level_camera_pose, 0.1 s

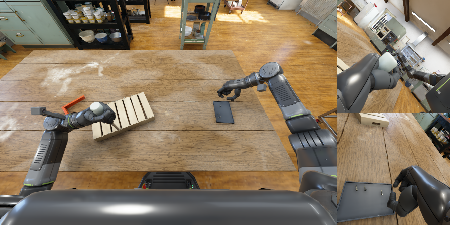R 318 504 407, -9 99 -15, -87 0 50, 4, tips 17 33 106, 18 61 108, 6 43 74, -10 40 66, -21 39 60. L -198 349 186, 86 -4 -50, -49 17 -86, 0, tips 35 -63 103, 20 -37 69, 5 -35 69, -9 -31 65, -22 -30 63. Base. Head 0 53. Camera 1323, 0 85 53, 100 0 0
R579626352491599485413500550004t500500500i500500500m500500500r500500500l500500500 L451587297586496450451517414000t500500500i500500500m500500500r500500500l500500500 B500500500 E500500

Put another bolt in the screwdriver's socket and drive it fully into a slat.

L452589293587502450451523416000t499498499i501491486m499488491r498487490l500489484
